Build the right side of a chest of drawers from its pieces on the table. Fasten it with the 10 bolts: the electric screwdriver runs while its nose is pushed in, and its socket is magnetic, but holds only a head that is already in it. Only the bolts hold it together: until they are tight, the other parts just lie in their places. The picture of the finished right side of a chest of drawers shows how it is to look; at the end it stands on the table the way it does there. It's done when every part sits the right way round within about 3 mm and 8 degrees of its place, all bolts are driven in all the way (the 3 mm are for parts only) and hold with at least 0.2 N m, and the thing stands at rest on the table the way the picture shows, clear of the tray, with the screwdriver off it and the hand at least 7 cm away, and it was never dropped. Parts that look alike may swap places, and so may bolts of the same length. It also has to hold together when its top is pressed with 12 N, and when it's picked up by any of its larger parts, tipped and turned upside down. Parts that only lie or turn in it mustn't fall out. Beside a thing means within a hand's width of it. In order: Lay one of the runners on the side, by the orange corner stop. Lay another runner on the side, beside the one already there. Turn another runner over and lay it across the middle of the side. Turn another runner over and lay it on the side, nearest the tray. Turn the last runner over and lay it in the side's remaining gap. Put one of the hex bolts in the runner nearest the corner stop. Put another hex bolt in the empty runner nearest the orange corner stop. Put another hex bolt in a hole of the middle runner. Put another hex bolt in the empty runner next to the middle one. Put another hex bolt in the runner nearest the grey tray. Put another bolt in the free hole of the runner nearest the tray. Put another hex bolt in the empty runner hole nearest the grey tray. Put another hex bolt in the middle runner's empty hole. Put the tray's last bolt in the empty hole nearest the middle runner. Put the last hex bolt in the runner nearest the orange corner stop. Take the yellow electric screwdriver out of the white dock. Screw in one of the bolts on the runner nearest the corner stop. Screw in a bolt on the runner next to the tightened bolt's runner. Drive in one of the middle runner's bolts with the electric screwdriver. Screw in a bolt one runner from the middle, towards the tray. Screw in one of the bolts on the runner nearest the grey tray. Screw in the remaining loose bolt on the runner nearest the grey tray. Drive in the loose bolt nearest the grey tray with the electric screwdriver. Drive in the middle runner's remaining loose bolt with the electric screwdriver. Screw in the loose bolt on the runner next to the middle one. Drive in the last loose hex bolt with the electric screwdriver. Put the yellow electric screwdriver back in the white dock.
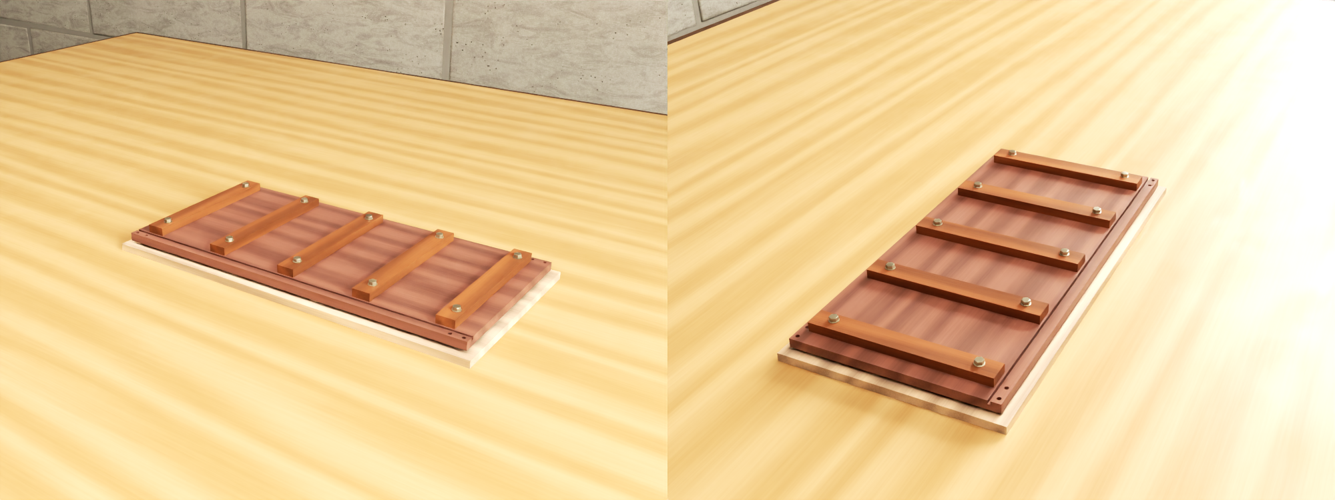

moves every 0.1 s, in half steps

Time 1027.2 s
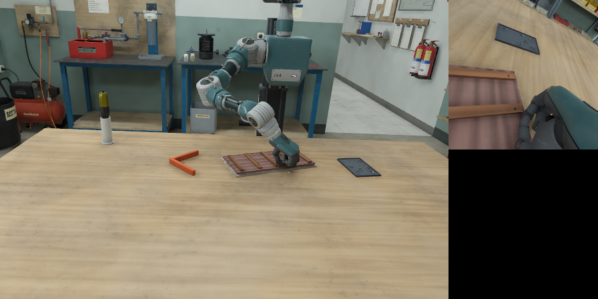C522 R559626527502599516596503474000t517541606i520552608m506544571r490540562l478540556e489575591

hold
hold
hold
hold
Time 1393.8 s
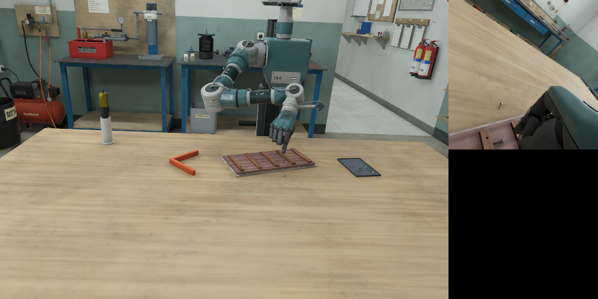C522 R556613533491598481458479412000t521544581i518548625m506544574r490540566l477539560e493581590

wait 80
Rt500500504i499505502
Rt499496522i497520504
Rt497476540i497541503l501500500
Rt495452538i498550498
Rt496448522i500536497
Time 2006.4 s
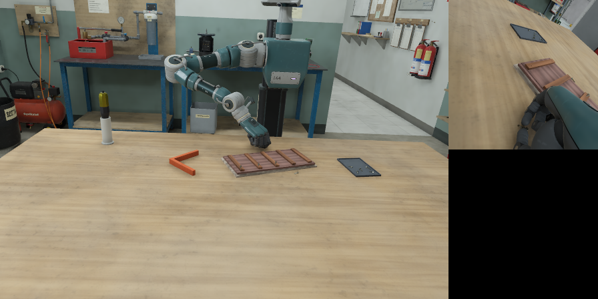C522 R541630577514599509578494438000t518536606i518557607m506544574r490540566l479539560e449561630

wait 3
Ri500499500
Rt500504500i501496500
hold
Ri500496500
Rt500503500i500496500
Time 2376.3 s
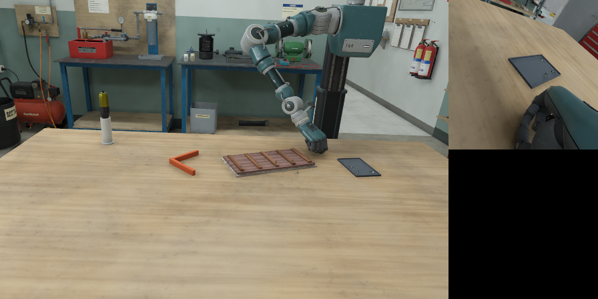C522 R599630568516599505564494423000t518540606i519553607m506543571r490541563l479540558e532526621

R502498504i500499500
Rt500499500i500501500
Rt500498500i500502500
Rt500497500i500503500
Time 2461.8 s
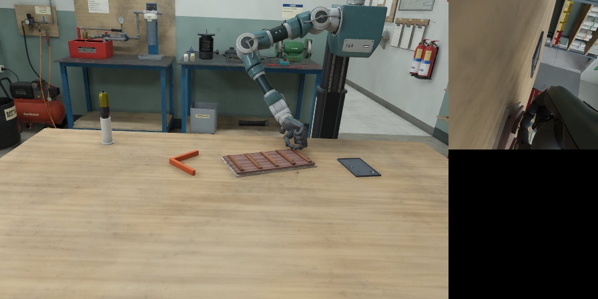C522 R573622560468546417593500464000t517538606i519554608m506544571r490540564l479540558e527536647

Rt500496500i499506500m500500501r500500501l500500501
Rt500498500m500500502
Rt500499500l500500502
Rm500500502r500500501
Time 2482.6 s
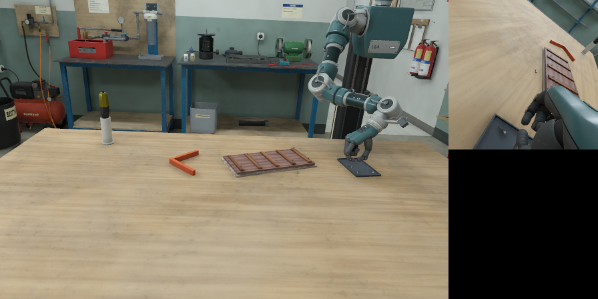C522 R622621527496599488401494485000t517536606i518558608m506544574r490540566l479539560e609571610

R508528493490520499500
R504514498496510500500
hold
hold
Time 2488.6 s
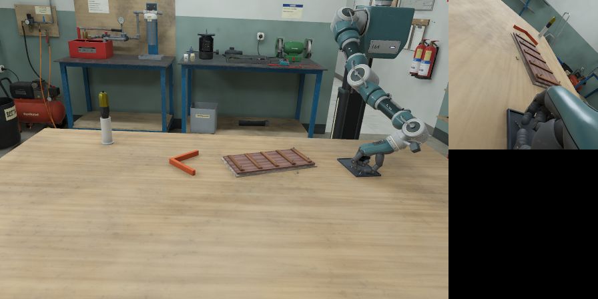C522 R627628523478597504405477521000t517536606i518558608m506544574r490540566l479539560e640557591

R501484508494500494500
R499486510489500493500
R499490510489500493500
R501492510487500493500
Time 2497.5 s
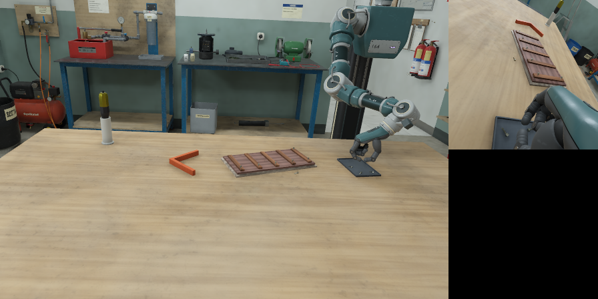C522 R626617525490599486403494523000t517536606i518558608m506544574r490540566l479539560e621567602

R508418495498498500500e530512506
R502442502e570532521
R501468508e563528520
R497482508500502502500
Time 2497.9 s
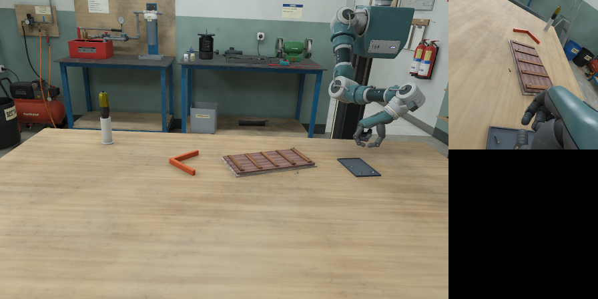C522 R627604525491599486403495522000t517536606i518558608m506544574r490540566l479539560e629571604

R498494502500502502500
hold
hold
hold
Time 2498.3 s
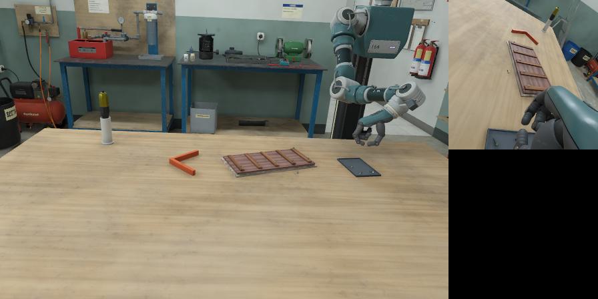C522 R626604525490599486403494523000t517536606i518558608m506544574r490540566l479539560e630571604

B500501500
B499510500
B498526500
B497543500
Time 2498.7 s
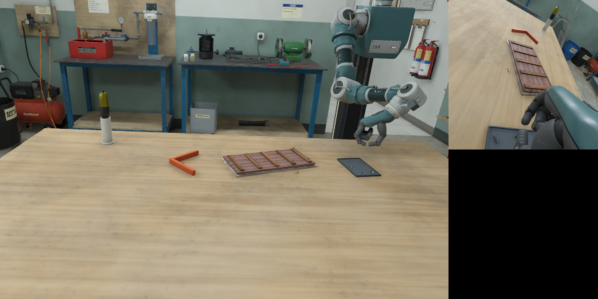C522 R629604526491599486403494523000t517536606i518558608m506544574r490540566l479539560e634571605

B496553501
B496554501
R498498502 B496547501
B498533500
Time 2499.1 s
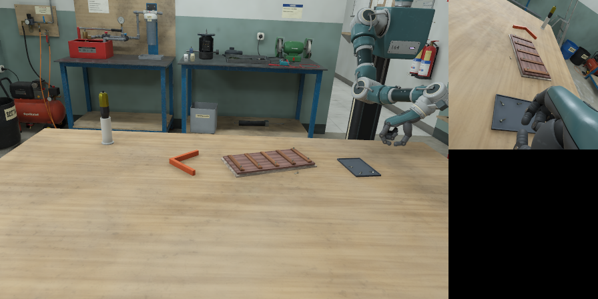C522 R652603527490598486403493523000t517536606i518558608m506544574r490540566l479539560e655571606

B499516500
hold
hold
hold
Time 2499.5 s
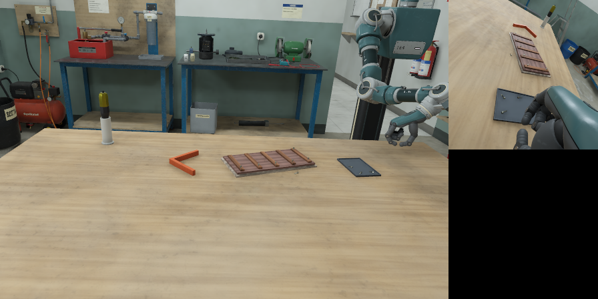C522 R655604527490599486403494523000t517536606i518558608m506544574r490540566l479539560e658571606

hold
hold
hold
hold
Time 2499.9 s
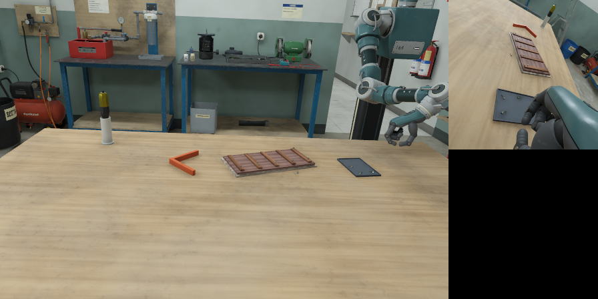C522 R655604527490599486403494523000t517536606i518558608m506544574r490540566l479539560e658571606

hold
hold
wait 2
R502498502
Re512506499
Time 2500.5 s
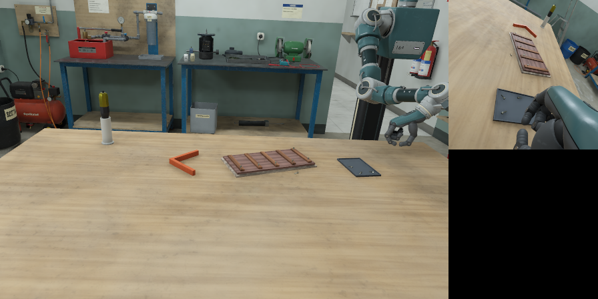C522 R655604527490599486403494523000t517536606i518558608m506544574r490540566l479539560e658571606

Re520514501
Re526520502
R502496502e528524500
Re532528500
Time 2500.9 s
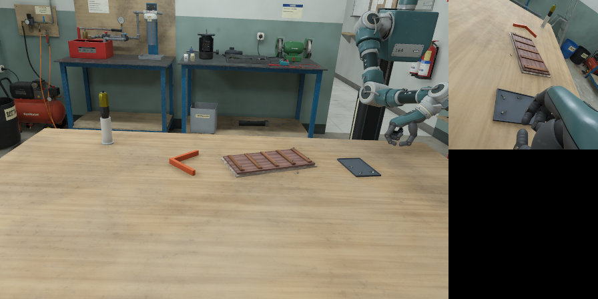C522 R655604527491599486403494523000t517536606i518558608m506544574r490540566l479539560e663575607

Re534532498
Re536532498
Re536532496
Re538534493
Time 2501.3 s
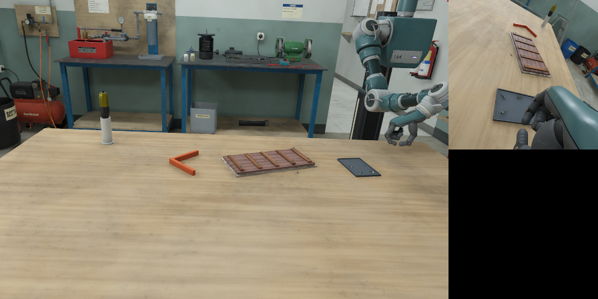C522 R655603527491599486403494523000t517536606i518558608m506544574r490540566l479539560e670582607

Re536534492
Re535534490
Re533532490
Re533530488
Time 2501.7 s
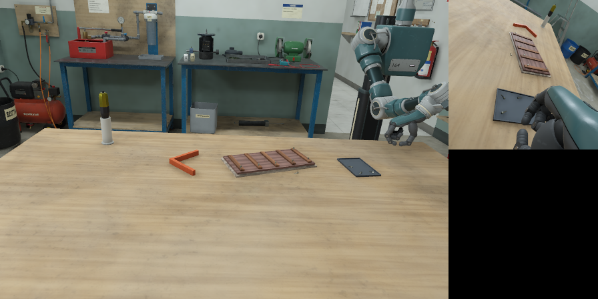C522 R655603527491599486403494523000t517536606i518558608m506544574r490540566l479539560e677589606

Re529528488
Re527526486
Re525524486
Re521522487
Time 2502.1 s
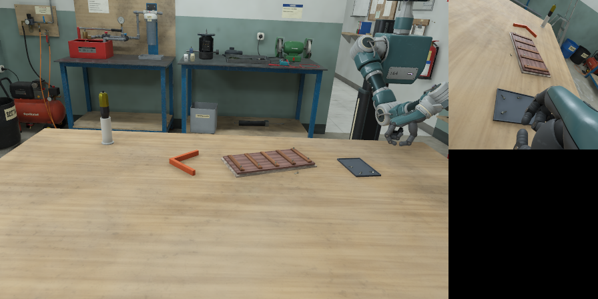C522 R655603527491599486403494523000t517536606i518558608m506544574r490540566l479539560e683594603

R502500502e519520489
Re515516489
Re513514491
hold
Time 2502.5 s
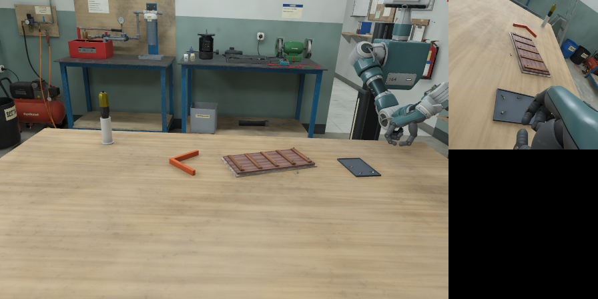C522 R655604527491599486403494523000t517536606i518558608m506544574r490540566l479539560e686598601

R502500502e510508493
hold
hold
hold
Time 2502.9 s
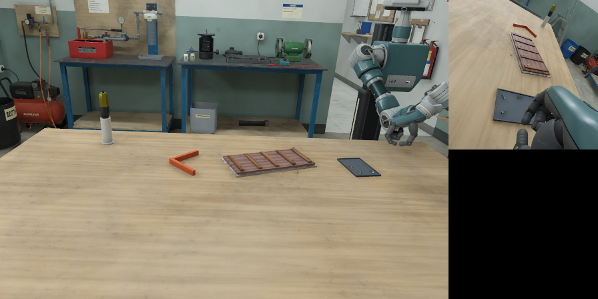C522 R655603527490599486403494523000t517536606i518558608m506544574r490540566l479539560e687599601

hold
hold
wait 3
R500490504
R500476504e511490491
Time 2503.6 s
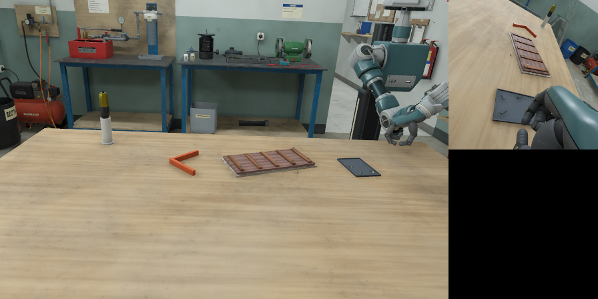C522 R655603527490599486403494523000t517536606i518558608m506544574r490540566l479539560e687599601

R502472502
R504484502
hold
hold
hold
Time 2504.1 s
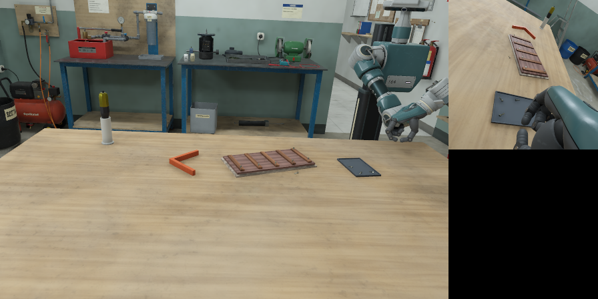C522 R655600527490599486403494523000t517536606i518558608m506544574r490540566l479539560e689598600

hold
R496500500500504500500
R482500499500512500500
R462500497498524500500e495480480
R441502494498536500500e492468470
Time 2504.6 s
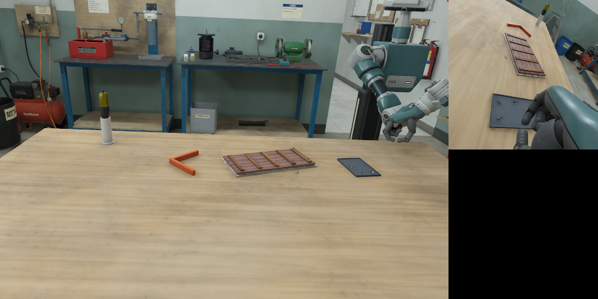C522 R651600527489598486405494531000t517536606i518558608m506544574r490540566l479539560e688596598

R429502495500544500500e487456461
R424502495500550502500e479446455
R426504499500554502500e477438455
R436506498500554500500e475432456
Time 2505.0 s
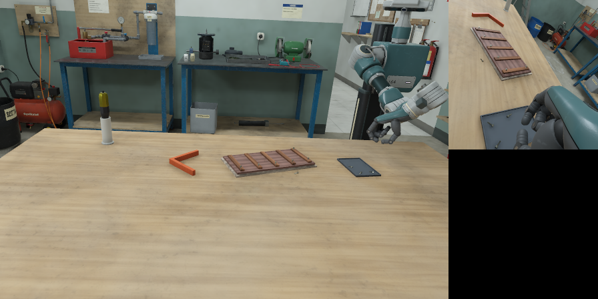C522 R638601526486598490418494557000t517536606i518558608m506544574r490540566l479539560e685586590

R452504499502548500500e475430458
R468502496502540500500e475430462
R483498493500532500500e478434469
R495496492498526500500e480442475
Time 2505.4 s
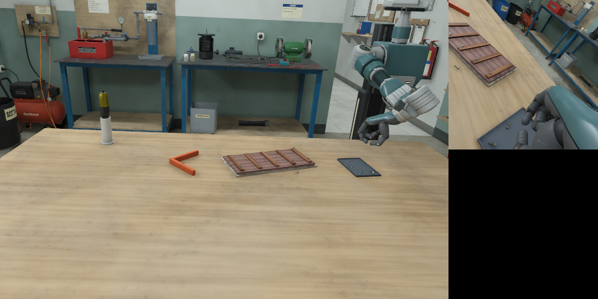C522 R628602525484599497442493581000t517536606i518558608m506544574r490540566l479539560e681573582

R502494494498518500500
R504494496500512500500e487466487
R504494498500506500500
hold
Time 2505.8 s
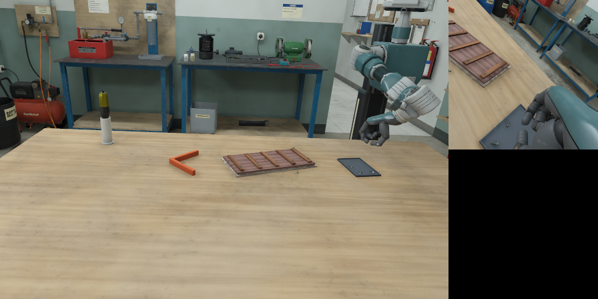C522 R628601523484599498450494586000t517536606i518558608m506544574r490540566l479539560e679566579

hold
hold
hold
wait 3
R502506502
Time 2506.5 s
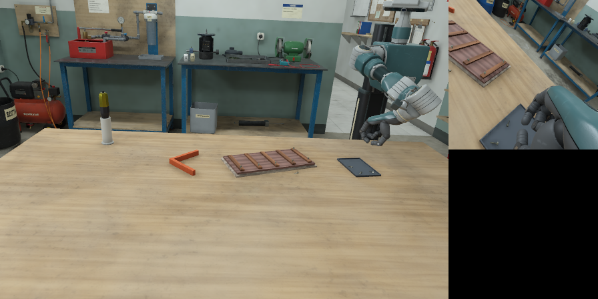C522 R629601523484599498450494586000t517536606i518558608m506544574r490540566l479539560e679566579

R502520502
R502540504e484522505
R502560504e476536508
R502576504e471542510
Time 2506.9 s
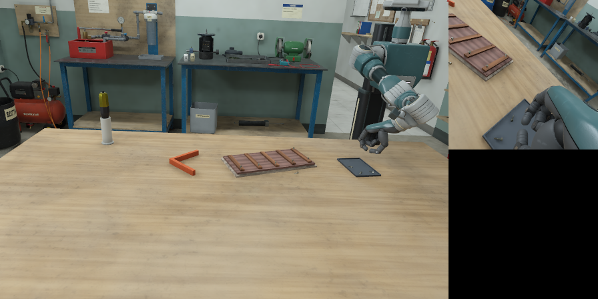C522 R629608523483599498450494586000t517536606i518558608m506544574r490540566l479539560e677570580

R502578504e468538508
R502568504
R500550504e472520506
R502534504
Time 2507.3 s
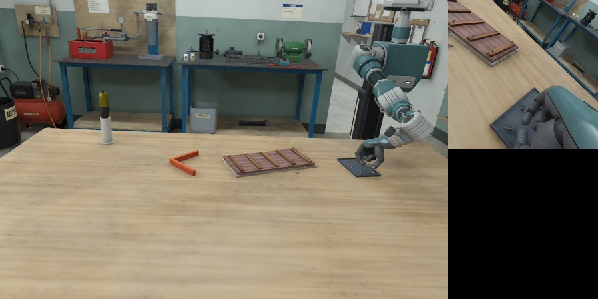C522 R629623523483599498450493586000t517536606i518558608m506544574r490540566l479539560e672577582

R500516504
hold
hold
hold
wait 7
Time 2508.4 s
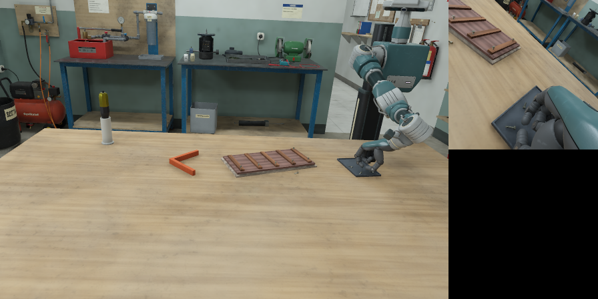C522 R629625523484599498450494586000t517536606i518558608m506544574r490540566l479539560e671578582

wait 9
R502486504
R502470502
R502444502e512480493
R502424504e523464488
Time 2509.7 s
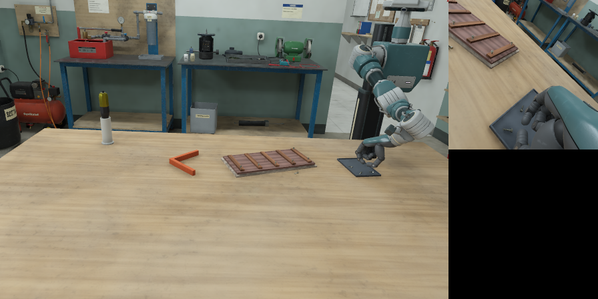C522 R629620523484599497450494586000t517536606i518558608m506544574r490540566l479539560e672576582

R500416506e529454488
R500416504e523448486
R500432504e515454487
R500448502
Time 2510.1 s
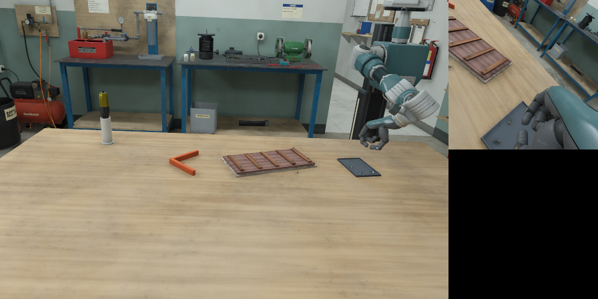C522 R629605523484599497450494586000t517536606i518558608m506544574r490540566l479539560e678568580

R502470502
hold
hold
hold
hold
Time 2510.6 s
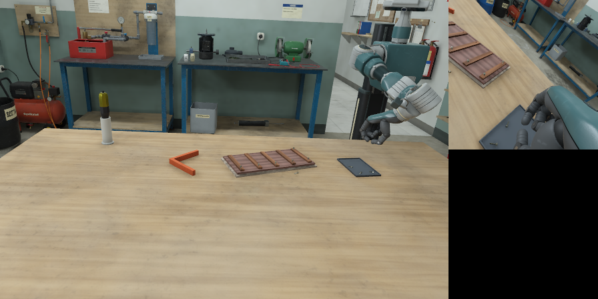C522 R629600523484599498450494586000t517536606i518558608m506544574r490540566l479539560e679566580

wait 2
R500496500498500500500
R498494498496498500500
R496490494494498500500
R495486490492496501500
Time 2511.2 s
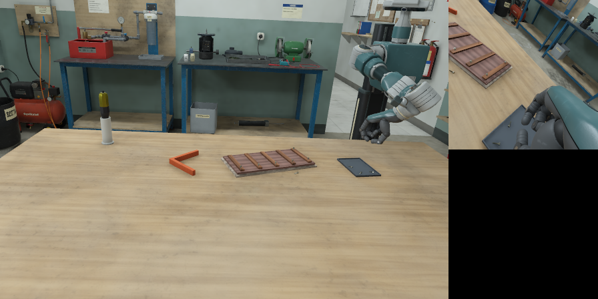C522 R628599522484598495449496586000t517536606i518558608m506544574r490540566l479539560e679565579

R493482486490496501500e486500497
R493478484488494501500
R491476481486494501500e480506497
R492470476484490501500e478504497
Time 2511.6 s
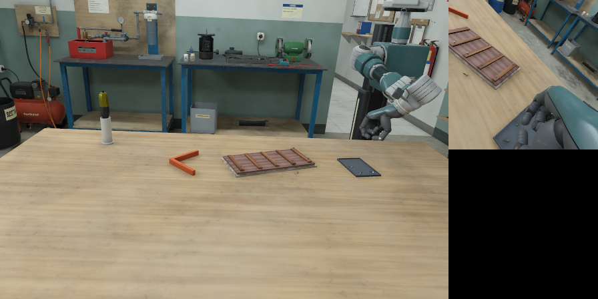C522 R626595517484598485446503584000t517536606i518558608m506544574r490540566l479539560e677565579

R494470474482488501500e476506500
R498466470482486501500e478504499
R502464466480484503500e478506497
R507462461480480503500e476506500
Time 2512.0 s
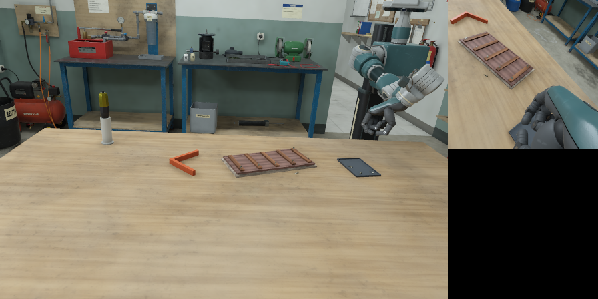C522 R625589511484595474439511578000t517536606i518558608m506544574r490540566l479539560e673567579

R513458461480476503500e476506500
R521460460482472505500e474508502
R529464460484468505500e474510502
R539466459486464505500e474510502
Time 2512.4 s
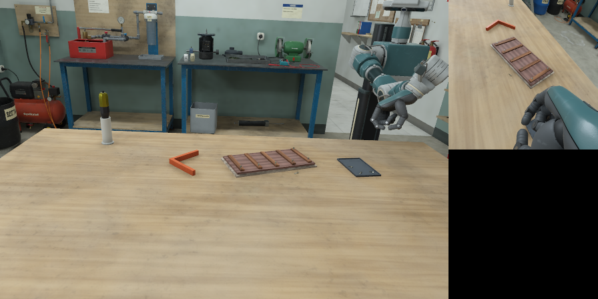C522 R630580501488590459423518561000t517536606i518558608m506544574r490540566l479539560e668569579

R547472461488460507500e470512502
R554474462491454509500e466512504
R556480468495448510500e462512507
R559486476501442512500e456512507
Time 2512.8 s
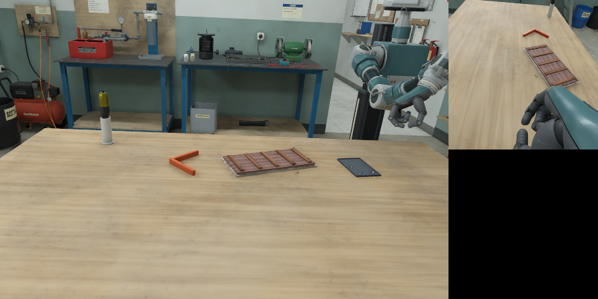C522 R641576493497588452406515532000t517536606i518558608m506544574r490540566l479539560e662572580

R559494484507438516500e448512507
R562502494513434519500e442508508
R562510504517434521500e438504508
R563516512517438521500e438496508
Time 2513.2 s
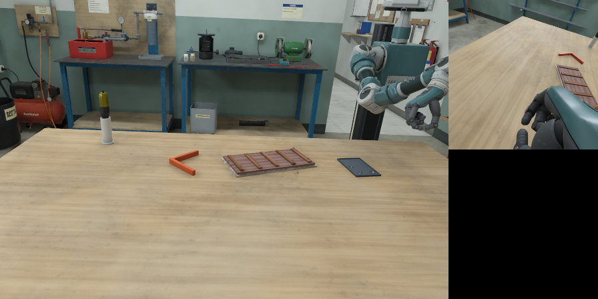C522 R653577492504592462401500489000t517536606i518558608m506544574r490540566l479539560e651573581

R557522516517446517500e440486508
R551524521515458513500e444472506
R540522523513474507500e448462501
R528520524508490503500e454454499
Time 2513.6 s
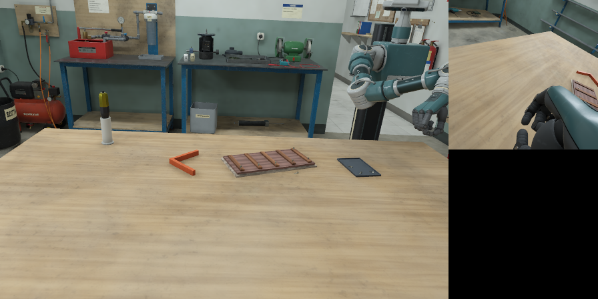C522 R663583496504596472407494464000t517536606i518558608m506544574r490540566l479539560e640569582

R512518523506502500500e460446499
R498518524504512498500e462442501
R482522527504518498500e464442502
R470526530506524498500e466446504
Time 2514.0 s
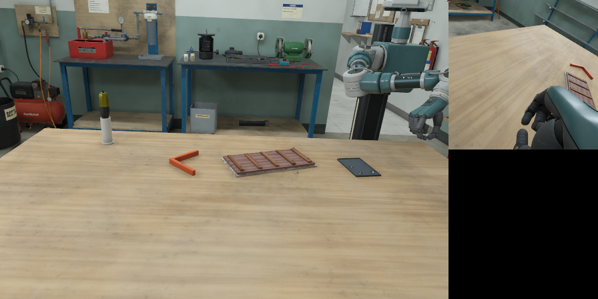C522 R661588501502597474404495472000t517536606i518558608m506544574r490540566l479539560e632558583

R458524533506526498500e468448506
R450526535508530497500e471454510
R446524538508532499500e473454510
R443526540506532500500e475458512
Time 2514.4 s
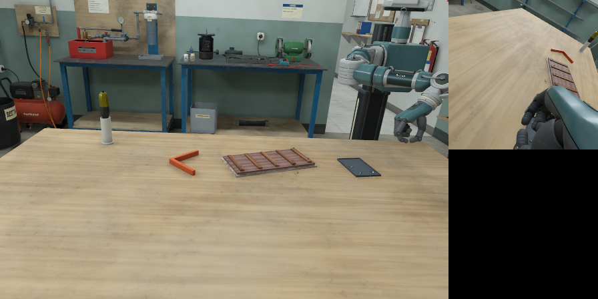C522 R651594508498598479400497493000t517536606i518558608m506544574r490540566l479539560e625548584

R441524542506532502500e475464514
R441518542506532502500e477464514
R445522542506530502500e481472511
R447518540504528502500e481476511
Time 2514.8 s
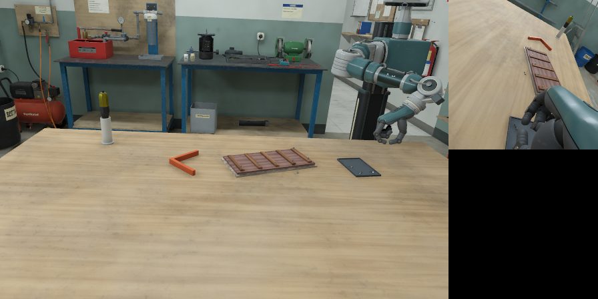C522 R638598516494598483401496515000t517536606i518558608m506544574r490540566l479539560e620542587

R452512537504526502500e485478511
R458512535504524502500e489484509
R466508530502522502500e491486509
R472508526502518502500
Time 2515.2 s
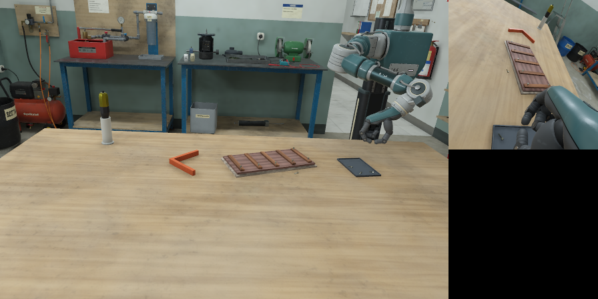C522 R630600523490598486405495530000t517536606i518558608m506544574r490540566l479539560e616537590

R477504520502514502500e494492504
R485502515502510500500
R495496508
R500500506
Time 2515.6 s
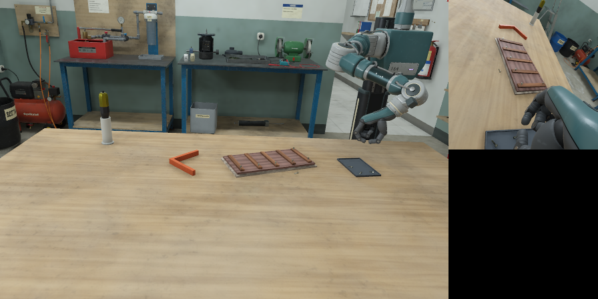C522 R627601525489599488407494536000t517536606i518558608m506544574r490540566l479539560e615536591

hold
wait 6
R502510502
R500526502
R500550502
